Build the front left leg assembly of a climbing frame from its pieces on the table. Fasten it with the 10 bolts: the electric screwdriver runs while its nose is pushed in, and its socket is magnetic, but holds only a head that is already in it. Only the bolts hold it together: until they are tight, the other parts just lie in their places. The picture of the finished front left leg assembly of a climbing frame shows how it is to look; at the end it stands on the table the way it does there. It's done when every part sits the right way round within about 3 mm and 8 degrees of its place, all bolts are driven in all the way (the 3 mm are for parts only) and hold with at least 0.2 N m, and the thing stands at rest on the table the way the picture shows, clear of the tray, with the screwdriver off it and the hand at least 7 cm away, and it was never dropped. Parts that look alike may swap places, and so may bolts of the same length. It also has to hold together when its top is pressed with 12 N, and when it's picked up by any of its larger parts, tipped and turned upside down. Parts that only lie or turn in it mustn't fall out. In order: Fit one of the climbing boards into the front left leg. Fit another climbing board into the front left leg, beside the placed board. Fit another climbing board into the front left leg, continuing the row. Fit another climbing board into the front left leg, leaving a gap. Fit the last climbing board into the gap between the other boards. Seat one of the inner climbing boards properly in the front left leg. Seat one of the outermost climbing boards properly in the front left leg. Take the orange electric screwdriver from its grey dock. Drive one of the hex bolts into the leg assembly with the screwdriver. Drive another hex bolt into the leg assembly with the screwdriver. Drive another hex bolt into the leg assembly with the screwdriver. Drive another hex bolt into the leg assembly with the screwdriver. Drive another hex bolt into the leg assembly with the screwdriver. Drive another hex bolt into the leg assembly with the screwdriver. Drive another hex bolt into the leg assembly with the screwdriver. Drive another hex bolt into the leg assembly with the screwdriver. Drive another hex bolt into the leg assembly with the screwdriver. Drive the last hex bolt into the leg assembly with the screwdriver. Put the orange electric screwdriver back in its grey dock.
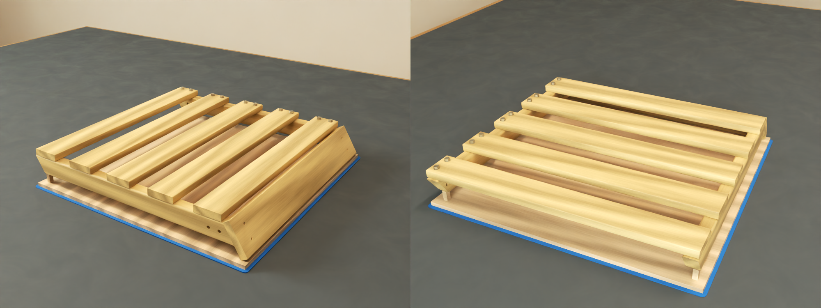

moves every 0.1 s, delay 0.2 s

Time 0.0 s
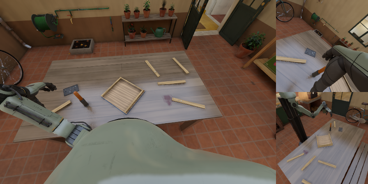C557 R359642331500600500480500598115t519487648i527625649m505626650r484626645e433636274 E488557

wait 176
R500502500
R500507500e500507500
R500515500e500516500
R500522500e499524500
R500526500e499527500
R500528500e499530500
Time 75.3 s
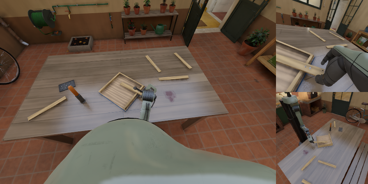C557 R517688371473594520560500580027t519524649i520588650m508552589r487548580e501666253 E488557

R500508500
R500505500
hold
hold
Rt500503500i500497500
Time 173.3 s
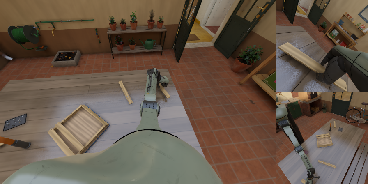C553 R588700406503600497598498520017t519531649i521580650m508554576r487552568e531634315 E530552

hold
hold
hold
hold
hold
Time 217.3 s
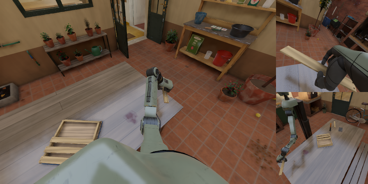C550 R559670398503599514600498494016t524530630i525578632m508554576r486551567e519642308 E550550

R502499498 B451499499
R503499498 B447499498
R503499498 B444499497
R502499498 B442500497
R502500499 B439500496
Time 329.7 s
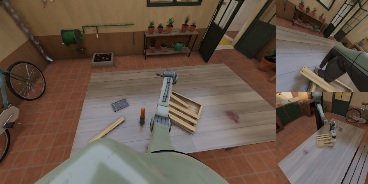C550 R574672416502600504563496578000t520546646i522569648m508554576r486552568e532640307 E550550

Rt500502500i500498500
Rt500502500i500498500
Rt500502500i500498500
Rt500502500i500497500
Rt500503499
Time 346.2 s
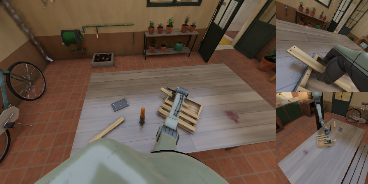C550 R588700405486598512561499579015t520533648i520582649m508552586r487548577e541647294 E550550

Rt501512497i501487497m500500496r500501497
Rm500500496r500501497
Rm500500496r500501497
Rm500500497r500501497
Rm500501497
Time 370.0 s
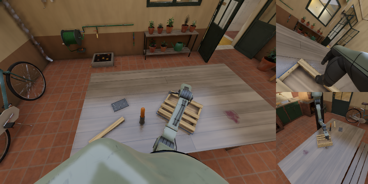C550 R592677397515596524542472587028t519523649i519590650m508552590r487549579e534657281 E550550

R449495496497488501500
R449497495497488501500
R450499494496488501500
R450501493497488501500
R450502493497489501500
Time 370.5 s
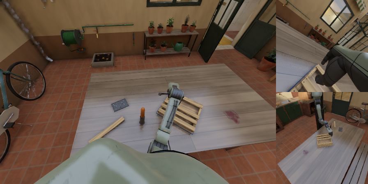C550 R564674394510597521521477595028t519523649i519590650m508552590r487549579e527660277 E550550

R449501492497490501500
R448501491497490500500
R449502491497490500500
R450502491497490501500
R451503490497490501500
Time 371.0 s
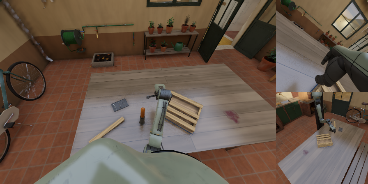C550 R539675390507598518504482598028t519523649i519590650m508552590r487549579e520662273 E550550

R452504489498491501500
R453505487498491501500
R453504484497491501500
R453504482497491501500
R453505480498491500500
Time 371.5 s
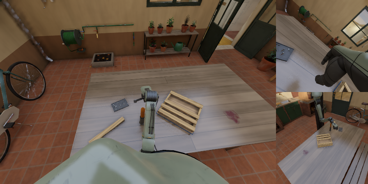C550 R512676383504599514486486598028t519523649i519590650m508552590r487549579e514664269 E550550

R454505478498492500500
R455504476498492501500
R456505475498491501500
R457506473497491501500
R458507471497492501500
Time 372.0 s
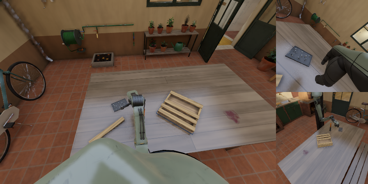C550 R484679370502599511469490595028t519523649i519590650m508552590r487549579e508666260 E550550

R460507470498492501500
R462508468498492501500
R464509466497491501500
R466510465497491500500
R467511465497491500500
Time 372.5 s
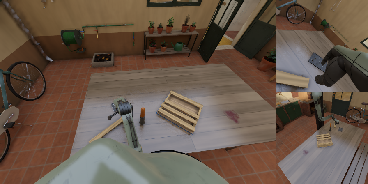C550 R464683355500600508456493590028t519523649i519590650m508552590r487549579e507667253 E550550

R469514465497492501500
R473519466498492501500
R478523469498492501500
R483525474498494501500
R488522480498496501500
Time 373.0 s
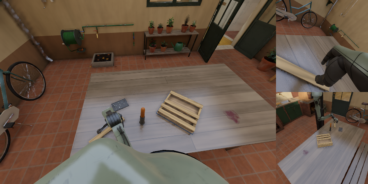C550 R446690336500600504442497582028t519523649i519590650m508552590r487549579e509668244 E550550

R493516487499497501500
R497509493499498501500
hold
R500501500500500500500
hold
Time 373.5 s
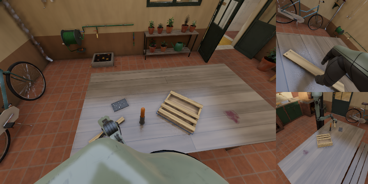C550 R440700326499600501436499577028t519523649i519590650m508552590r487549579e513668238 E550550

hold
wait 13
R500502500
R499506500501501499500
R499511500501501498500
R499514500501501498500
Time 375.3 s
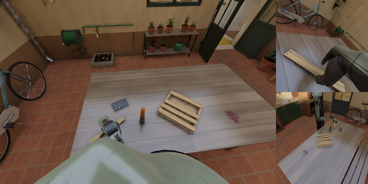C550 R440701326500600501436499577028t519523649i519590650m508552590r487549579e513668238 E550550

R499514500
R499512499
R500508500501500500500
R500504500
hold
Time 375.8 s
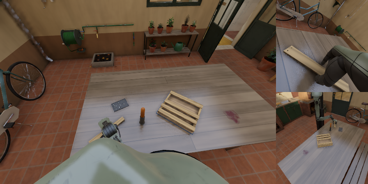C550 R439708326502600502437499578029t519523649i519590650m508552590r487549579e514668237 E550550

R500503500
Rt500503500i500498500
Rt500506500i500495500
hold
Ri501495500
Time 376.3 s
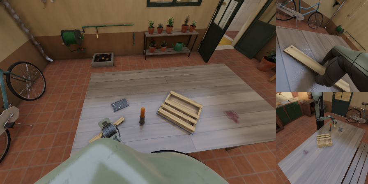C550 R439708326502600503437499578028t519523649i519588650m508552590r487549579e514668237 E550550

Rt501506500i501495500
hold
Rt501506500i500496500
Rt501507499i500496500
Rt500508499i500495500
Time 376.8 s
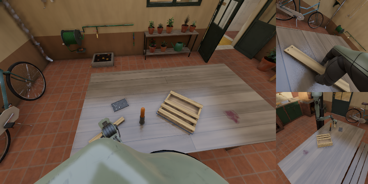C550 R439708326502600502437500578024t519524649i520582650m508552590r487549579e514668237 E550550

Ri500495500
Ri500498500
Rt501506499i501496499m500500499
Rt502511498i502491497m500500497r500500497
Rt502516497i502486496m500499496r500500496
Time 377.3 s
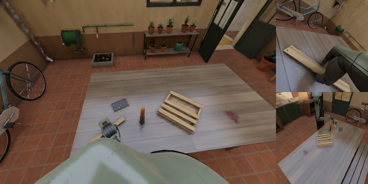C550 R439708326502600503437499578019t519527649i520579650m508552589r487549579e514668237 E550550

Rm500500496
Rm500500496r500500497
Rm500500496r500500497
Rm500500496r500500497
Rm500500496r500501497
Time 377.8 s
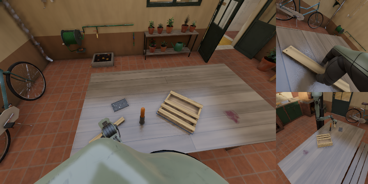C550 R439708326502600503437499578017t519527649i521577650m508552583r487549574e514668237 E550550

Rm500500496r500501497
Rm500500496r500501497
Rm500501497r500501497
hold
R500502500m500502499r500501498
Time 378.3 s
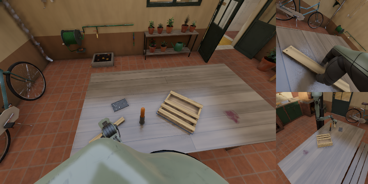C550 R439708326502600503437499578018t519528649i521577650m508552577r487550569e514668237 E550550

R500501500m500501499r500501499
R500498500
R500492500
R500487500
R500485500
R499486501
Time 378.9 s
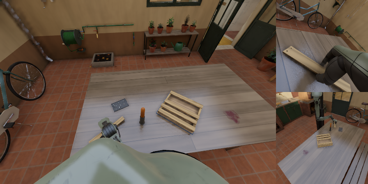C550 R439705326502600503437499578018t519528649i521577650m508554576r487551568e514668237 E550550

R500490500
R500494500
hold
hold
hold
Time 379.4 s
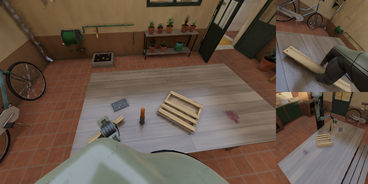C550 R439700326502600503437499578018t519528649i521577650m508554576r487551568e513668238 E550550

hold
hold
hold
hold
hold
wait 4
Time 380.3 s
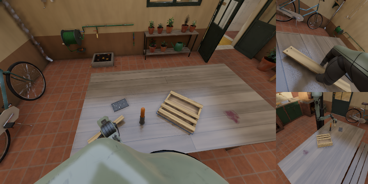C550 R439700326502600503437499578018t519528649i521577650m508554576r487551568e513668238 E550550

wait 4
R501498501
R502495503500501500500
R505489507500502500500
R510480514500504500500
R515473521500505500500
R520471527500506500500
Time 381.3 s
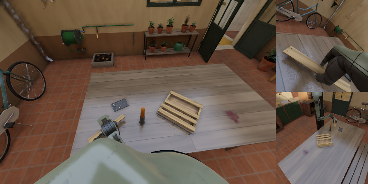C550 R442695329502600503440498580018t519528649i521577650m508554576r487551568e511668240 E550550

R525472532500508500500
R529476535499509500500
R531479536500509500500
R534482535500509500500
R536484534500509500500
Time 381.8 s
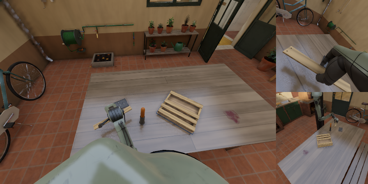C550 R456681347501600502453498588018t519528649i521577650m508554576r487551568e506667252 E550550

R539486533500509500500
R541488532500509499500
R543489529501509499500
R544489526501509500500
R545490523500509500500
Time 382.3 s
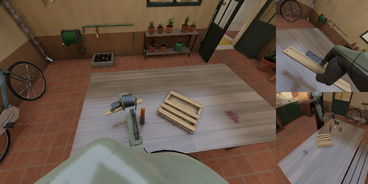C550 R478674365501600502468499595018t519528649i521577650m508554576r487551568e507665265 E550550

R546491522500509500500
R547493521500509499500
R548493519500509499500t502515497
R548493516501509500500
R549494513501509500500
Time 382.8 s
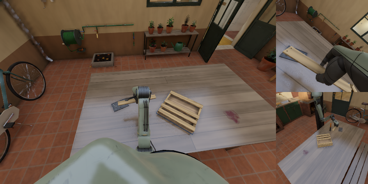C550 R501670376500600501483499599018t519528649i521577650m508554576r487551568e511662273 E550550

R549496512500509500500
R549497512500510500500
R550498511500510499500
R551499509500510499500
R552499507500510500500
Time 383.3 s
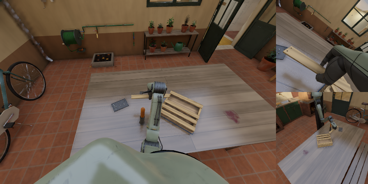C550 R528667383499600501501499600018t519528649i521577650m508554576r487551568e519659280 E550550

R553500505500511500500
R552501504501511500500
R551503503501511500500
R549504502500511499500
R548506501500512499500
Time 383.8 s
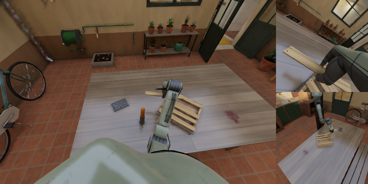C550 R560668387498600501523499597018t519529649i521577650m508554576r487551568e531655286 E550550

R548509500500513500500
R548513499500513500500
R547516498500513500500
R545520497500512499500
R541525497501511499500
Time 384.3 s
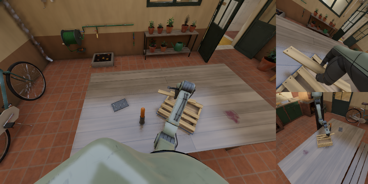C550 R584673387497600501543500590018t519529649i521577650m508554576r487551568e538652287 E550550

R535529498501510499500
R526530499500508499500
R517526500500506499500
R509518500
R503510500501501499500
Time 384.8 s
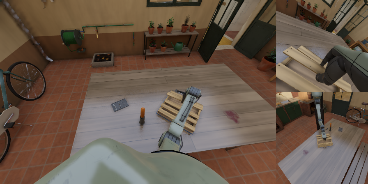C550 R604688386497600501558501581018t519529649i521577650m508554576r487551568e544651287 E550550

hold
hold
hold
hold
R500500500
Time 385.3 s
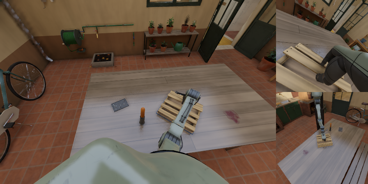C550 R605691386498600502560500580018t519529649i521577650m508554576r487551568e544651287 E550550

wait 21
R500501500t501513497i501490497
R500503500500500501500t501511498i501491498
R500507500t501510498i501492498
R501511500501500502500t501509498i501493498
R501514500t501508498
R501511500i501493499
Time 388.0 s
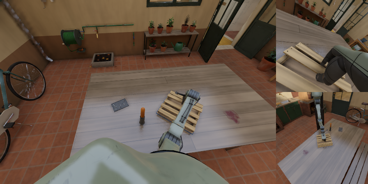C550 R605694386497600502560500580018t519529649i520578650m508554576r487551568e544651287 E550550

R499508500t500507499i501493499
R499504500
Rt500506499m500500501
hold
R500501500r500500501
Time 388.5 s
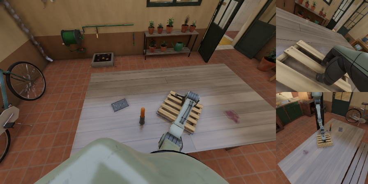C550 R605698386496600503560500580018t519529649i520579650m508554576r487551568e544651286 E550550

hold
Rm500500501
hold
hold
hold
Ri501494498
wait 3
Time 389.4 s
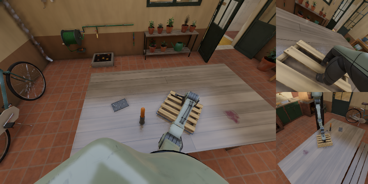C550 R605698386496600503560500580018t519529649i520579650m509554577r486551569e544651286 E550550

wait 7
Rt500504499i500496499
Rt500501500i500499500
Rt500499500i500501500
hold
Rt500499500i500501500
Rt500499500i500501500
Rt500497500i499503500
Ri500502500
Rt500499500i499503500m500499504r500499503
Rt501501500i500502500m500499507r500499506
Ri500502500m500499509r500497508
Rr500499506
Ri500501500m499499504r500499505
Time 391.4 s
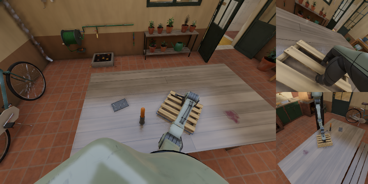C550 R605699386496600503560500580023t519526649i520584650m509553583r487550573e544651286 E550550

Rm499500503
hold
Rr500500501
hold
hold
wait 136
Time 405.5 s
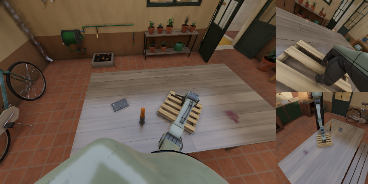C550 R605699386496600503560500580023t520526649i520586650m508552589r487549580e544651286 E550550

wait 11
R500499499
R500498499
R500494499
R499490499
R496487495
R492488489
R487491482500500499500
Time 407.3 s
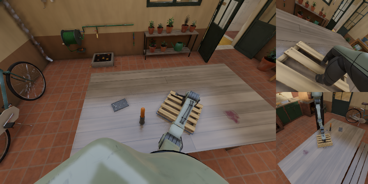C550 R605695385496600503560500580023t520526649i520586650m508552589r487549580e544651286 E550550

R481495475499499499500
R476499470499499499500
R474503467499500498500
R476504469
R480503473498499499500
